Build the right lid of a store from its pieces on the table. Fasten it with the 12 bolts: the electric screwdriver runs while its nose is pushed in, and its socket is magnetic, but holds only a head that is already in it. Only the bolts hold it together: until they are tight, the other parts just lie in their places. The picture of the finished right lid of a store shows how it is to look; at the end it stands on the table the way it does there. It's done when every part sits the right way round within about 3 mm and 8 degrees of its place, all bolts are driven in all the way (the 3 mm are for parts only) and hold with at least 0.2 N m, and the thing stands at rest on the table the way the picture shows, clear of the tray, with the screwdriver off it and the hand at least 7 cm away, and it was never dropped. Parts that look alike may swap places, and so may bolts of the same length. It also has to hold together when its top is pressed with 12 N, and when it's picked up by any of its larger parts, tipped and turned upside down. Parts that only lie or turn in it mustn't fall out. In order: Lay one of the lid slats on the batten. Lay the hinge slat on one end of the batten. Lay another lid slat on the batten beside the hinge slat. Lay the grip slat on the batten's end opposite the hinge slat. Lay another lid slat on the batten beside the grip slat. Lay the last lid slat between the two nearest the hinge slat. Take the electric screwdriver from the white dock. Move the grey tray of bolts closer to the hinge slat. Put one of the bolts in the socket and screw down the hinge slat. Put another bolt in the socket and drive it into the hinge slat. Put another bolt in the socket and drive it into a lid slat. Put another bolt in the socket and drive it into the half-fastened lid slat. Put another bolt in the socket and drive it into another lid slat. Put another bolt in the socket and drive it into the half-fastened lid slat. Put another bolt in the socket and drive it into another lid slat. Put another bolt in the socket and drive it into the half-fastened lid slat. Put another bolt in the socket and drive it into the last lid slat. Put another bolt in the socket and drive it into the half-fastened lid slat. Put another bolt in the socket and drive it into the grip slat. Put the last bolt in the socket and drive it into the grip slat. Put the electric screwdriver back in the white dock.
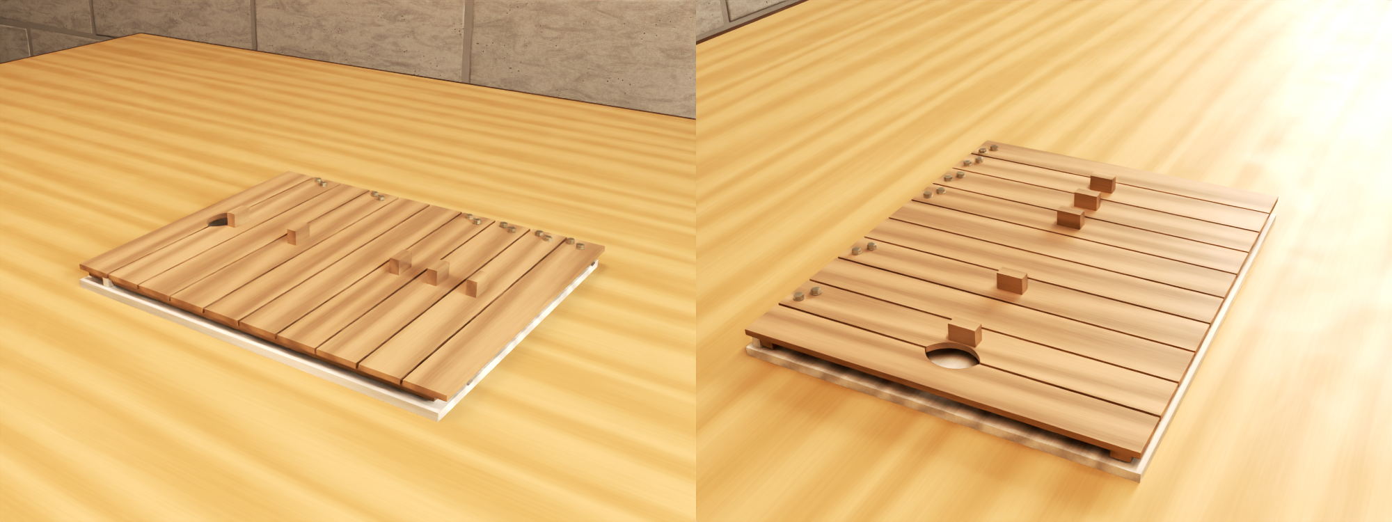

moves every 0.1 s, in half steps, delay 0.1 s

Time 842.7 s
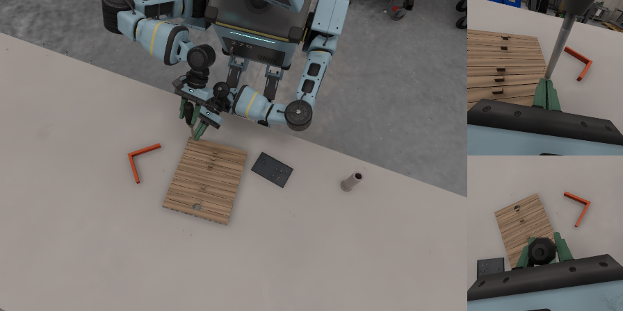C564 R473706381476584451411500545035e420656447 L475748386449544426417499556001e572712393

hold
hold
L498502499
L497500501
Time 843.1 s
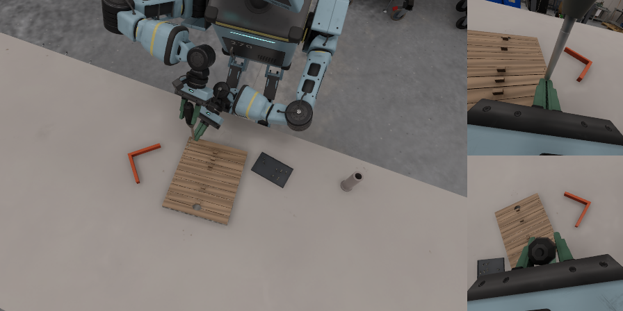C564 R473706381476583451411500545035e420656447 L475747385449544426417499556001e573712393

hold
L501500503
L502500501
hold
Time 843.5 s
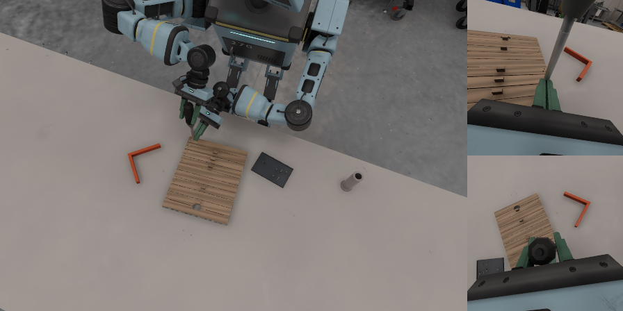C564 R473706381475584451411500545035e420656447 L475747386449544426417499556001e572712393

R500498500
hold
hold
L500502500
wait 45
L500502500500500500515
L500502500500500500511
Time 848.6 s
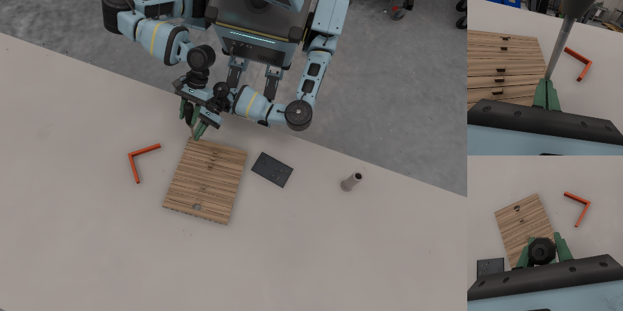C564 R473706381476584451411500545035e420656447 L475747385449544426417499556001e572712393

hold
L500498500
hold
L506500507
L513502516
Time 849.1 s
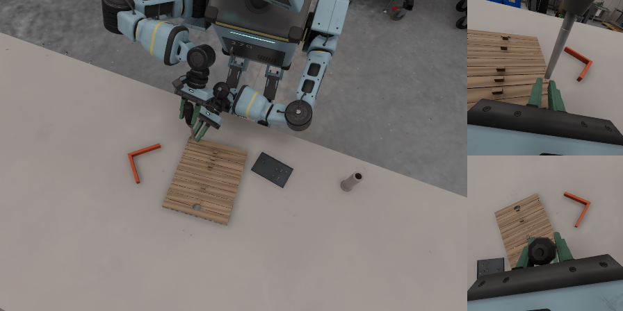C564 R473706381475583451411500545035e420656447 L475748385449544426417499556012e573712393

L525502524497508503500
L537502527493520508500
L543500510486536516500
L543494493479550522503
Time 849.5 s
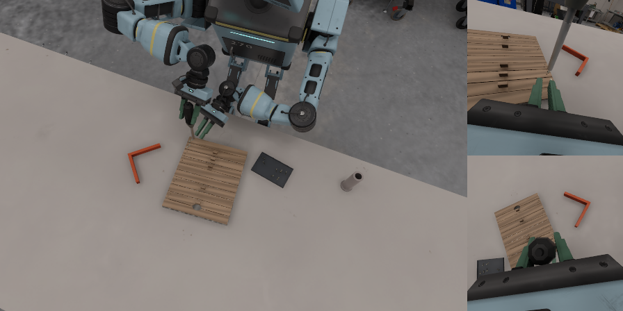C564 R473706381476583451411500545035e420656447 L480748390443540429422499562012e578713392

R497502497 L546492485478560519500
R489508489 L549492484477564515496
R479516482 L548496486478564507500e620464500
R471522474 L547500488480560497500
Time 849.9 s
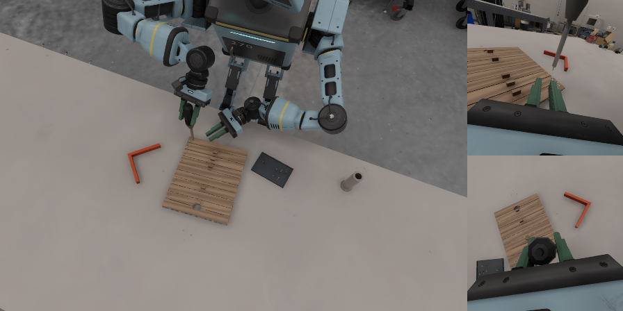C564 R472707380476583451410500545035e420657447 L490746388414521454453502588013e606709389

R473524475 L543502488484552492500e579478512
R483518483 L536502490487542489500
R492512493 L528504493488532487500
R493510495 L526504493490528488500
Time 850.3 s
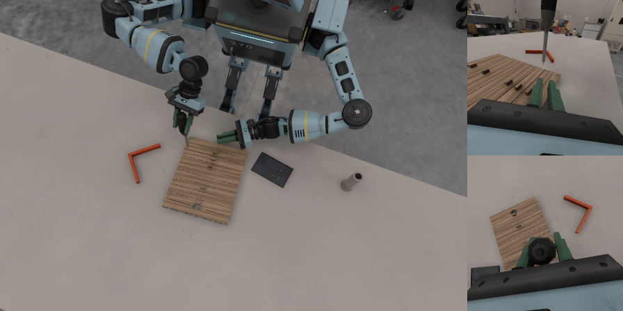C564 R467712375475584451411500545035e418660447 L499747386403521487490514598011e623704391

R494510493 L529504492490528486503
R497514497 L544510484484536475500
R500516500 L555508484478546466496
R500512500 L559508484477546457500
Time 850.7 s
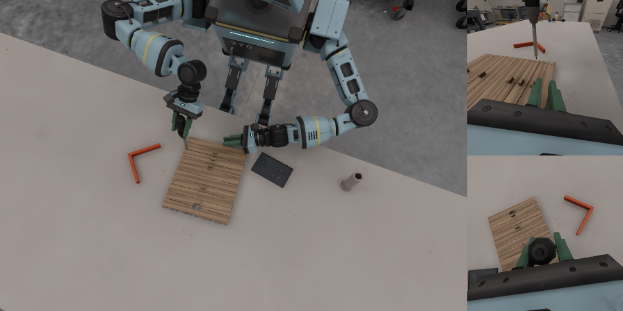C564 R466714374475583451411500545035e418662447 L506748384406534506515523596014e631714398

R500506500 L560510482476540450500
L562512478473534445500
L562512476472530443500
L563510474471522440500e469422474
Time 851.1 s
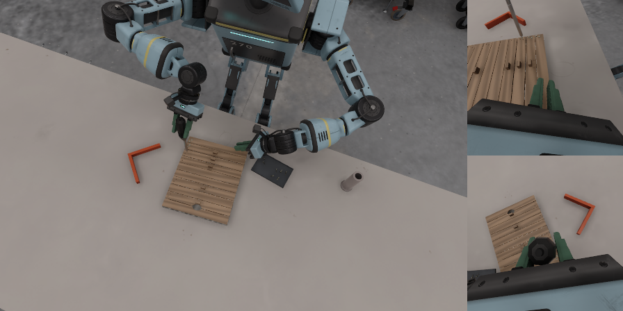C564 R466717374475584451411500545035e418663447 L519750380428566523551527582009e630703394

L562510472469516439500
L560506471465512440500
L562506470465506440500
L563504468463502439500
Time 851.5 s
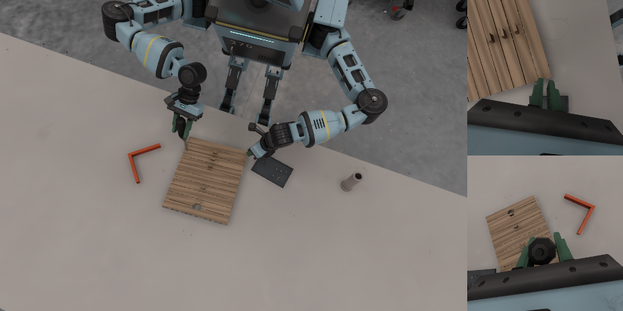C564 R466717374475584451411500545035e418663447 L533752374466593512571517569009e624688389

L558504470462500441500e447448487
L550508476467498451500
L537516480473498462500
L523526489485500477500
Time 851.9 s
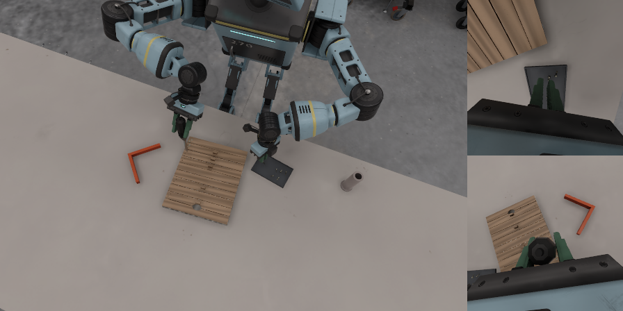C564 R466716374475583451411500545035e418662447 L545753368506599487575504566009e615679386

L508524496495500492500
L502516501
hold
hold
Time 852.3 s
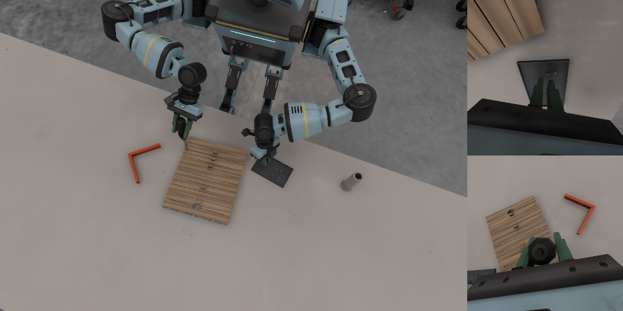C564 R466717374475584451411500545035e418662447 L548758366517597481575500566009e611680386

hold
hold
hold
hold
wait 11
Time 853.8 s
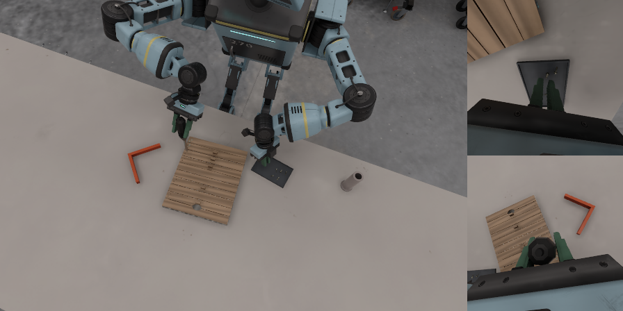C564 R466717374475584451411500545035e418662447 L548758366516597481575500566009e611680386

hold
hold
hold
hold
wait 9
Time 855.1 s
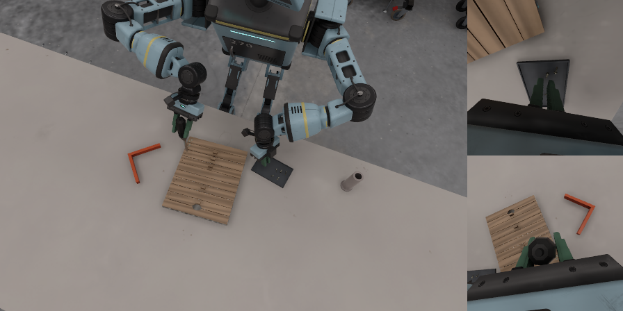C564 R466717374475584451411500545035e418662447 L548758366516597481575500566009e611680386

hold
hold
hold
hold
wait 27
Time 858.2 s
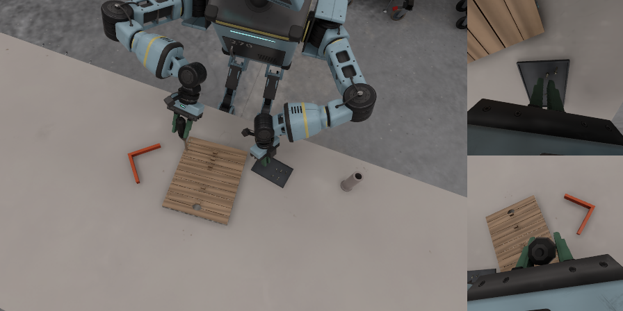C564 R466717374475584451411500545035e418662447 L548758366516597481575500566009e611680386

hold
hold
hold
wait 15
R500498500
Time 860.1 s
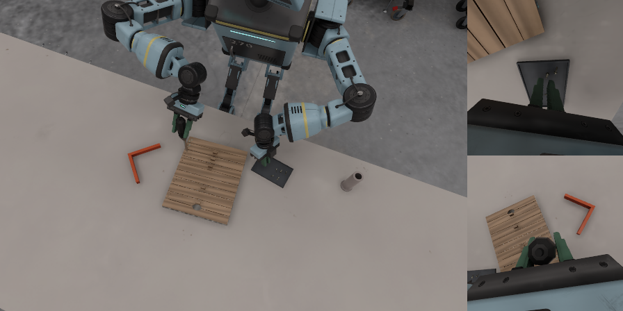C564 R466717374475584451411500545035e418662447 L548758366516597481575500566009e611680386

R500500500 L502504501
R500502500 L502508501
R500502500 L502514501
L503516499
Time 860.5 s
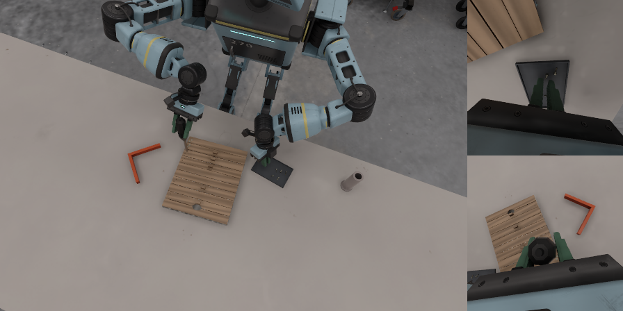C564 R466717374476583451411500545035e418663447 L548759366516597481575500566009e611680386

R500500500 L502514501
L500508500
R499500502 L499504502
hold
R500500500
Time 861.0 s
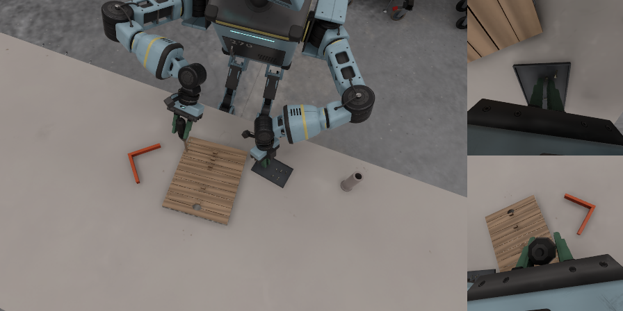C564 R466717374476583451411500545035e418663447 L548762366517597481575500566009e611682386

hold
R502500501
hold
hold
hold
